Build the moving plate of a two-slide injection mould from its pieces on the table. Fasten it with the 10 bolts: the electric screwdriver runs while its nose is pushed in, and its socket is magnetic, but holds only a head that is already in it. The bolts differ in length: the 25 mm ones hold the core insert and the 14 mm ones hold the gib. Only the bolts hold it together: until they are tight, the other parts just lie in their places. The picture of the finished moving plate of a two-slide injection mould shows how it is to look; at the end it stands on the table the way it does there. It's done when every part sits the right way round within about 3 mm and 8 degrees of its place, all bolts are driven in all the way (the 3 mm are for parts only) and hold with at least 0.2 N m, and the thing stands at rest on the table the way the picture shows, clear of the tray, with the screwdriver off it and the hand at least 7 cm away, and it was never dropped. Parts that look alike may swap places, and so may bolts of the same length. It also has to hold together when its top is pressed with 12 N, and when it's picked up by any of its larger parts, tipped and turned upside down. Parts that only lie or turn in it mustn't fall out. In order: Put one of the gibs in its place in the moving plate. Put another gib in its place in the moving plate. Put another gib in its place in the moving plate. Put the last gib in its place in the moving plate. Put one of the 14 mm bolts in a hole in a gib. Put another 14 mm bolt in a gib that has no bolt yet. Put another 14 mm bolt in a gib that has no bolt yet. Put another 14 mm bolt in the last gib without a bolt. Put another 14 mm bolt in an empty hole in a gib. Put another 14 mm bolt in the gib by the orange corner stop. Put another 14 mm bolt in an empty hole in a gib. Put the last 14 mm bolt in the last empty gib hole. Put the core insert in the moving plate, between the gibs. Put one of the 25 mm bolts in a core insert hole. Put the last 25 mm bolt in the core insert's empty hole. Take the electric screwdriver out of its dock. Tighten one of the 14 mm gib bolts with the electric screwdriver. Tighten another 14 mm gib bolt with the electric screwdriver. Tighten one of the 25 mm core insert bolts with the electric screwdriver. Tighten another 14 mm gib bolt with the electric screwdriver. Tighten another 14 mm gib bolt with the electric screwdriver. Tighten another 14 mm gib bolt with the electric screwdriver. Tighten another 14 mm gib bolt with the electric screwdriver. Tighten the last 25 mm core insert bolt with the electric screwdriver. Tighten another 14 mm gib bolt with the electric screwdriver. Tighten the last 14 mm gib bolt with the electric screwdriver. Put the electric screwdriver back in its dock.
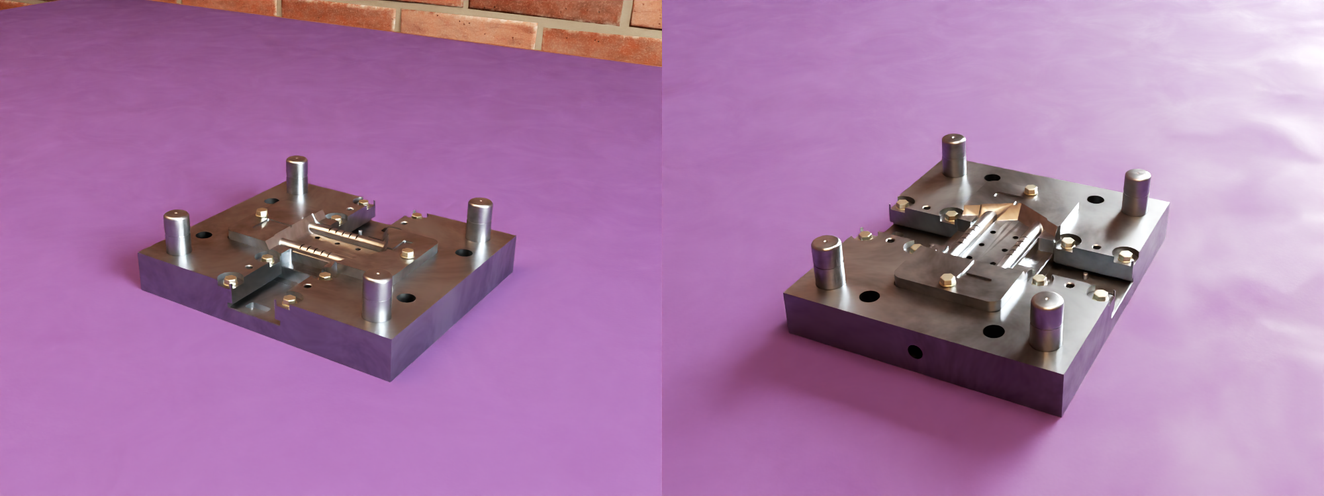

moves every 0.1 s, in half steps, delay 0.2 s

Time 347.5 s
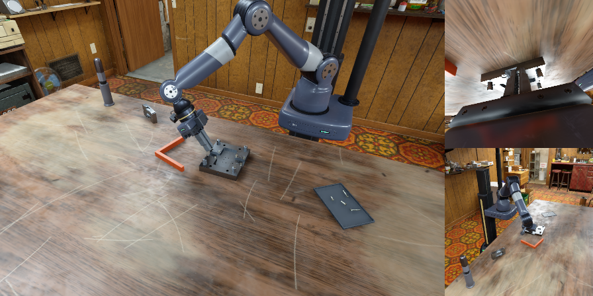C537 R491633425553582479537500593006e523535464

hold
hold
hold
hold
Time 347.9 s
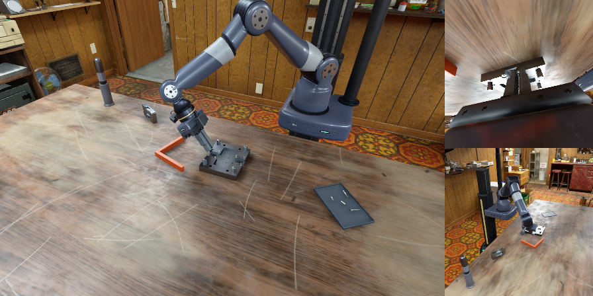C537 R491633425553582479537500593006e523535464

hold
hold
hold
hold
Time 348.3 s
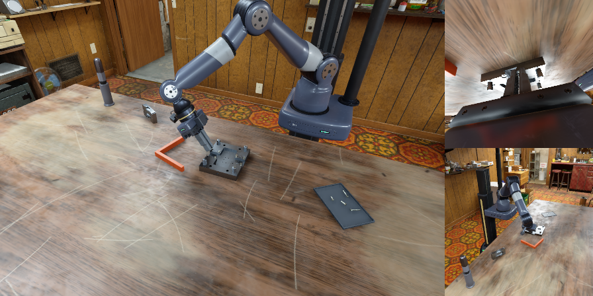C537 R491633425553582479537500593006e523535464

hold
hold
R500500500
R500502500
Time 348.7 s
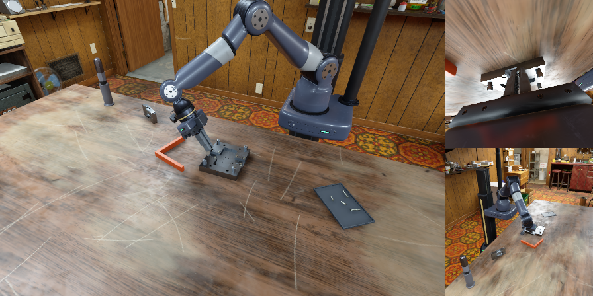C537 R491633425553582479537500593006e523535464

hold
R502500500500500500514
R502500500500500500507
hold
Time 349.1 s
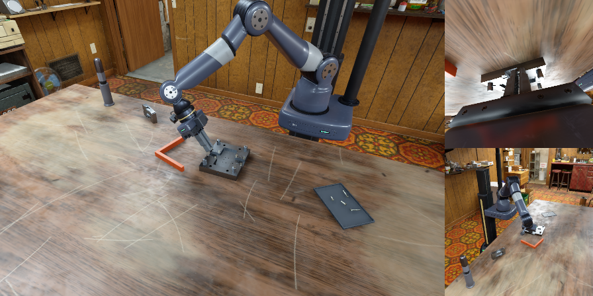C537 R491634425553582480537499593006e523535464

hold
hold
hold
hold
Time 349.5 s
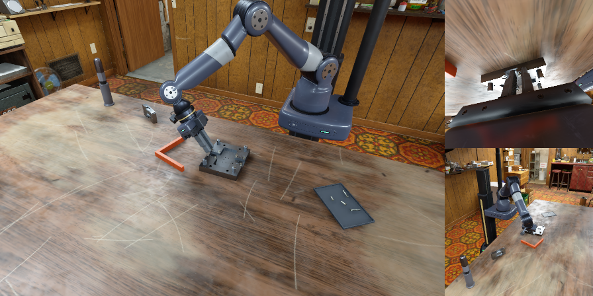C537 R491634425553582480537499593013e523535464

R502496502
R502490500
R504482498502500502500
R514472493504502506500
